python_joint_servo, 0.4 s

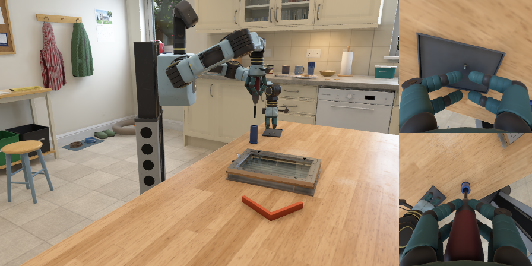R joints 117 20 -101 98 -65 86 44, 420 -17 255, 0 0 -100, -86 -51 0, 8, tips 19 -12 129, 19 12 129, -19 12 129, -19 -13 129. L joints 85 28 -105 78 90 -72 134, 531 138 22, -1 0 -100, -10 -100 0, 8, tips 19 12 109, 19 -12 109, -19 -12 109, -19 12 109. Torso joints 637. Base. Camera 198 -1501 485, -4 96 -28, 100 3 -1
right.servo_j([2.049, 0.351, -1.754, 1.705, -1.133, 1.503, 0.770])
right.gripper.move(0.008)
right.move_thumb(0.019, -0.012, 0.129)
right.move_index(0.019, 0.012, 0.129)
right.move_middle(-0.019, 0.012, 0.129)
right.move_ring(-0.019, -0.013, 0.129)
left.servo_j([1.489, 0.492, -1.837, 1.357, 1.568, -1.261, 2.344])
left.gripper.move(0.008)
left.move_thumb(0.019, 0.012, 0.109)
left.move_index(0.019, -0.012, 0.109)
left.move_middle(-0.019, -0.012, 0.109)
left.move_ring(-0.019, 0.012, 0.109)
torso.move(0.637)
base.move(0.000, 0.000, 0.000)

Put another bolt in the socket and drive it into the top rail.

right.servo_j([2.053, 0.350, -1.750, 1.702, -1.129, 1.510, 0.769])
right.gripper.move(0.000)
right.move_thumb(0.018, -0.001, 0.125)
right.move_index(0.020, -0.008, 0.118)
right.move_middle(-0.018, -0.007, 0.119)
right.move_ring(-0.018, 0.007, 0.119)
left.servo_j([1.482, 0.489, -1.840, 1.353, 1.564, -1.254, 2.344])
left.move_index(0.019, -0.012, 0.110)
left.move_ring(-0.019, 0.011, 0.109)
